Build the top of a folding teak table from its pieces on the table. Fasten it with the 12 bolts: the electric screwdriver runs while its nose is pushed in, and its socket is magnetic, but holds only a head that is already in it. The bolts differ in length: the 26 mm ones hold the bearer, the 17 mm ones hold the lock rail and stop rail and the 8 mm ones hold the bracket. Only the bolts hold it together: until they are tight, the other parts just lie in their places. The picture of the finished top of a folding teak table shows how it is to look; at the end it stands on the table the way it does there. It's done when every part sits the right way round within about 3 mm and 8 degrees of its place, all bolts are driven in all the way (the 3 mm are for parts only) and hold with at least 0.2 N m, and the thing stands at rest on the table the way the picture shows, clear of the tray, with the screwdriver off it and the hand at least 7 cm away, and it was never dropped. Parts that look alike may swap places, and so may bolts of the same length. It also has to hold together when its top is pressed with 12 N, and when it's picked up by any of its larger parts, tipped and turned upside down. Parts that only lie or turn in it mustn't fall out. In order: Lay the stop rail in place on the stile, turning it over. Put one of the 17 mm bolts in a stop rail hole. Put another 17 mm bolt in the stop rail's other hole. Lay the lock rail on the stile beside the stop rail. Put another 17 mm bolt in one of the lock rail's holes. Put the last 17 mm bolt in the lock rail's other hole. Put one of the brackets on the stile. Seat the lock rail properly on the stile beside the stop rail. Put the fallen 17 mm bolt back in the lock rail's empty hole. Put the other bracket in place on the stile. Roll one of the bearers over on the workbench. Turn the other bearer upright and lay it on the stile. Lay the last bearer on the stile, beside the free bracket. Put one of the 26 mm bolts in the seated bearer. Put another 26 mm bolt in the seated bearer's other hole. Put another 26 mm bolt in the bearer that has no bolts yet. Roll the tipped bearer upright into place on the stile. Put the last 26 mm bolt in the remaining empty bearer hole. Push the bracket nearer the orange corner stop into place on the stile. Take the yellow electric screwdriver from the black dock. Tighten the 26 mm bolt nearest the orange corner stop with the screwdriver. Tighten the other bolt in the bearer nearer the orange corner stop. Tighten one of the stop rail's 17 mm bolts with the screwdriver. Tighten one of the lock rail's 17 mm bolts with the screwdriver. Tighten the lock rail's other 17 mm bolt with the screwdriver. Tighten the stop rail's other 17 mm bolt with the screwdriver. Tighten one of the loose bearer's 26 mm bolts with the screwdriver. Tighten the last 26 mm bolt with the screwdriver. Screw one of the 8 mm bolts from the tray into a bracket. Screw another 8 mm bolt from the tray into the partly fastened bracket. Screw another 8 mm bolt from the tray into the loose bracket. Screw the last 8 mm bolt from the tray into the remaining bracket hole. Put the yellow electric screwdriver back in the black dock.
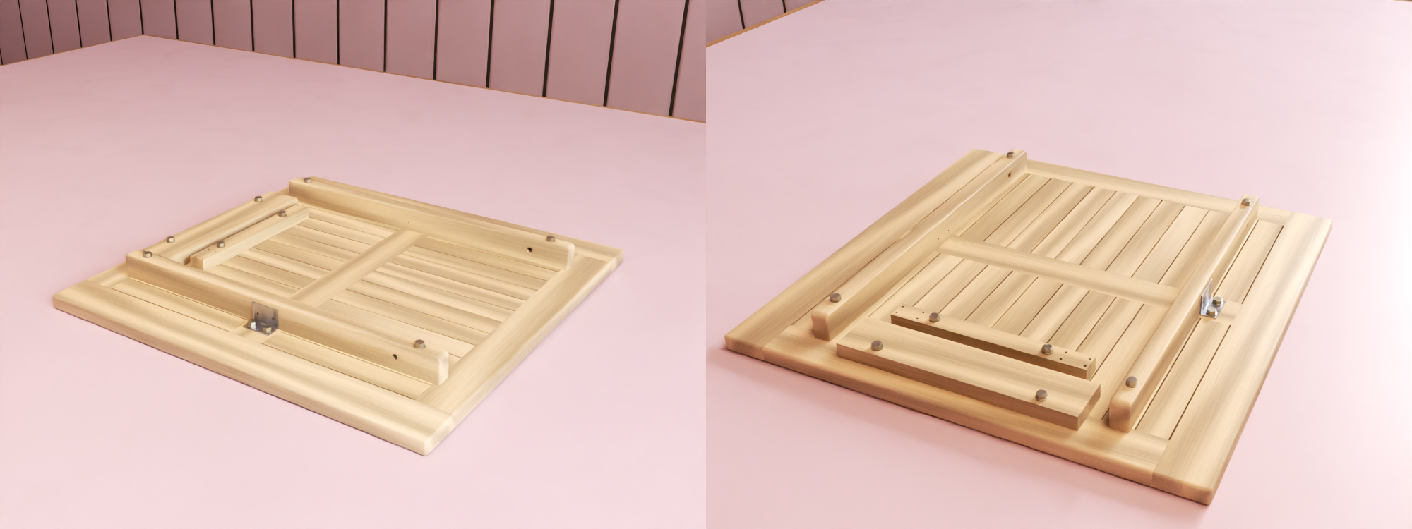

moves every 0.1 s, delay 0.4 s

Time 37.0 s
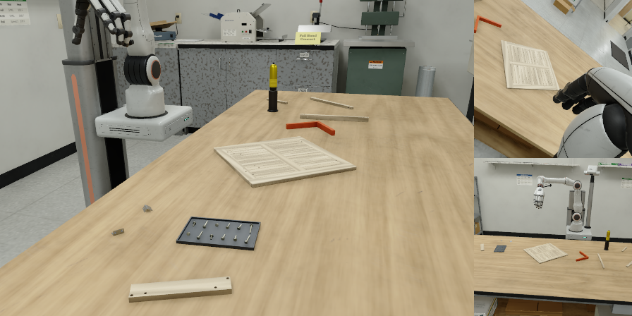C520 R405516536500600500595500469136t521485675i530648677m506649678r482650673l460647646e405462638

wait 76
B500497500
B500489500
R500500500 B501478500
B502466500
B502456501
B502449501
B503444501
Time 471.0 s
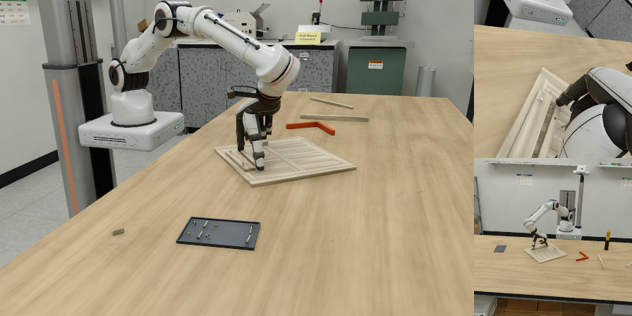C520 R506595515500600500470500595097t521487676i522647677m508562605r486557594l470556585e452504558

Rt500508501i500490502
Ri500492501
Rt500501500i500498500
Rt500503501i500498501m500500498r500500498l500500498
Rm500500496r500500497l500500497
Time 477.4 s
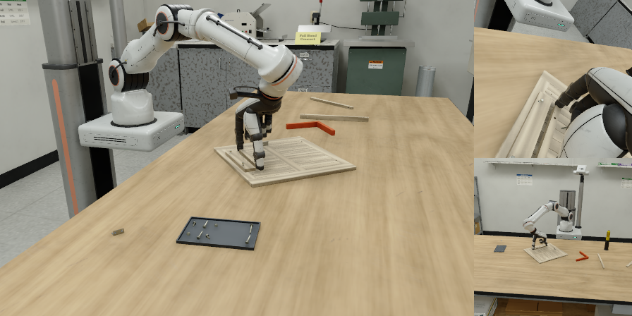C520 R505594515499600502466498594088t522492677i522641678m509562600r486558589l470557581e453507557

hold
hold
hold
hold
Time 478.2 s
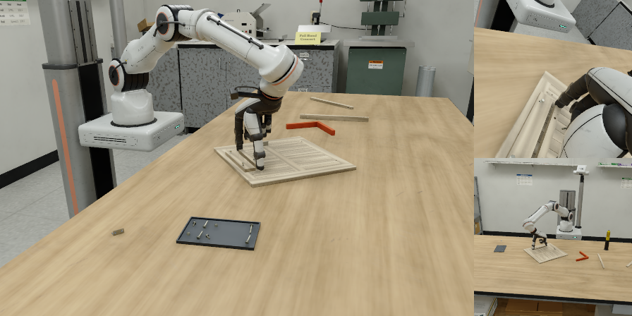C520 R505594515499600502465497594088t522492677i522641678m509562600r486558589l470557581e453507557

hold
hold
hold
hold
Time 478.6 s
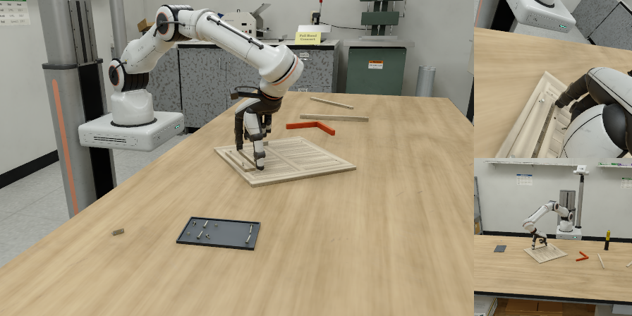C520 R505594515499600502465497594088t522492677i522641678m509562600r486558589l470557581e453507557

hold
hold
hold
hold
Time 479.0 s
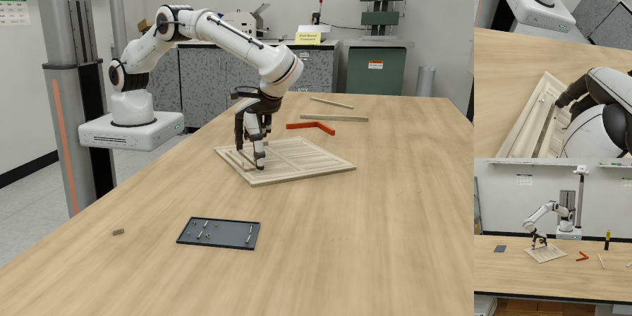C520 R505594515499600502465497594088t522492677i522641678m509562600r486558589l470557581e453507557

hold
hold
hold
hold
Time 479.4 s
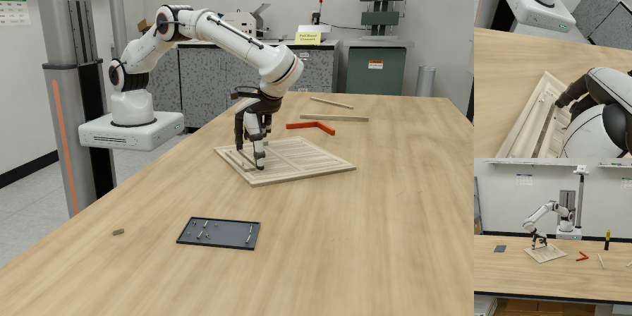C520 R505594515499600502465497594088t522492677i522641678m509562600r486558589l470557581e453507557

hold
hold
hold
hold
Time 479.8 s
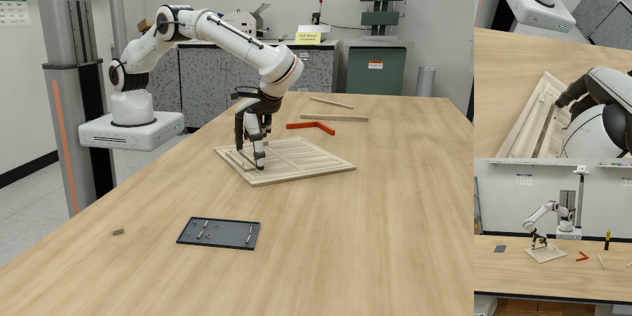C520 R505594515499600502465497594088t522492677i522641678m509562600r486558589l470557581e453507557

hold
hold
hold
hold
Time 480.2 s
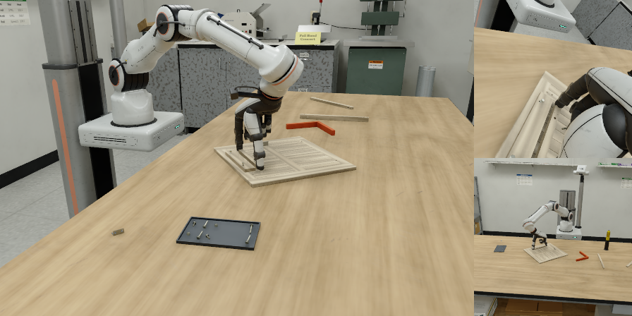C520 R505594515499600502465497594088t522492677i522641678m509562600r486558589l470557581e453507557

hold
hold
hold
hold
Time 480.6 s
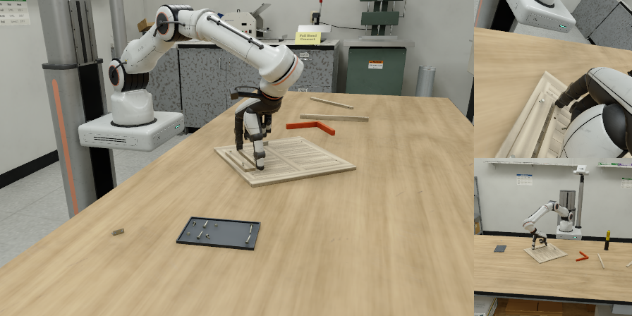C520 R505594515499600502465497594088t522492677i522641678m509562600r486558589l470557581e453507557

hold
hold
hold
hold
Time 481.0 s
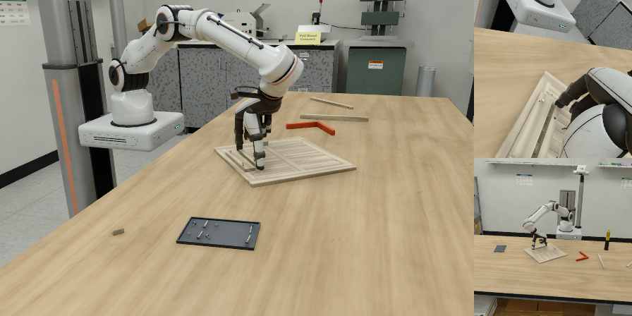C520 R505594515499600502465497594088t522492677i522641678m509562600r486558589l470557581e453507557

hold
hold
hold
hold
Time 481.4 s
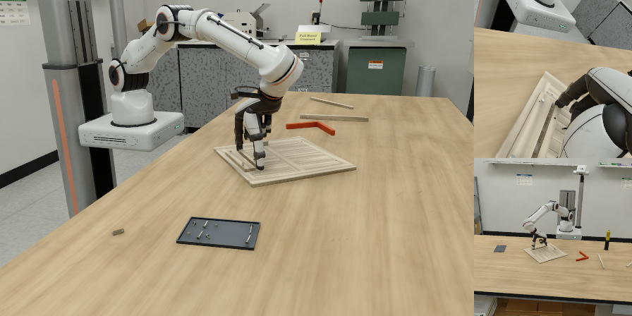C520 R505594515499600502465497594088t522492677i522641678m509562600r486558589l470557581e453507557

hold
hold
hold
R499500501499500500500
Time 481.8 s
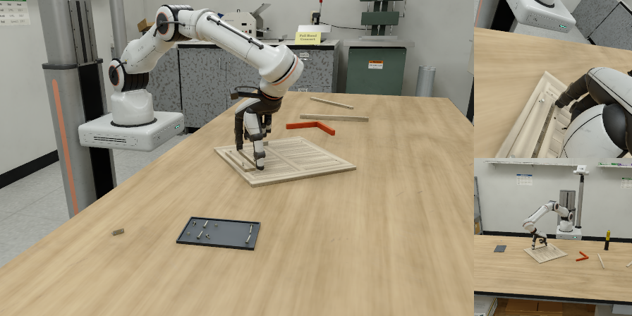C520 R505594515499600502465497594088t522492677i522641678m509562600r486558589l470557581e453507557

hold
R500500501499500499500
R500500501498500499500
R499500501
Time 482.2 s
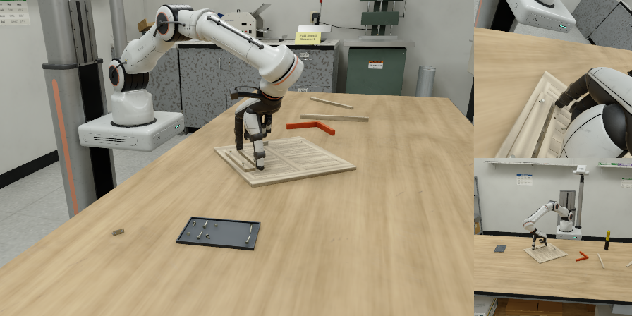C520 R505594515499600502465497594088t522492677i522641678m509562600r486558589l470557581e453507557

R499500501
hold
hold
hold
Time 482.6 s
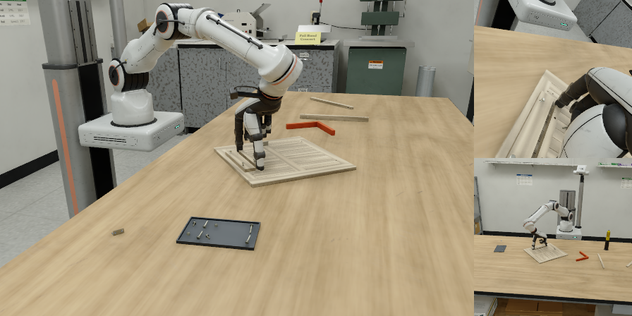C520 R505595515499600500465500594088t522493677i522641678m509562600r486558589l470557581e453506558

hold
hold
hold
hold
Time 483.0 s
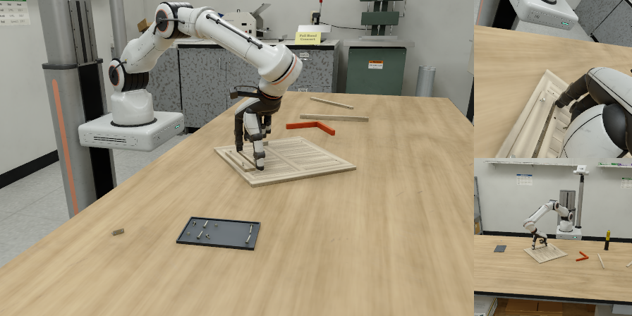C520 R505595515499600500465500594088t522493677i521641678m509562600r486558589l470557581e453505558

hold
hold
hold
hold
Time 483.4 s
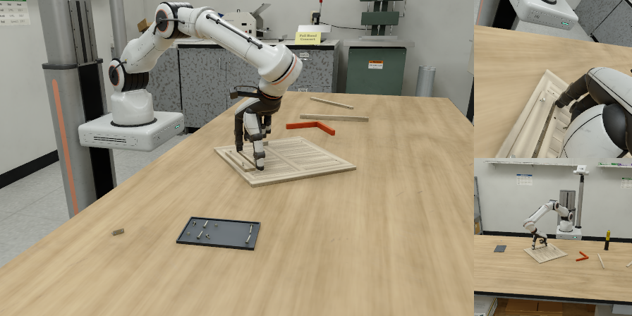C520 R505595515499600500465500594088t522493677i521641678m509562600r486558589l470557581e453505558

hold
hold
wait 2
Rt500501500
Rt500501500i500499500
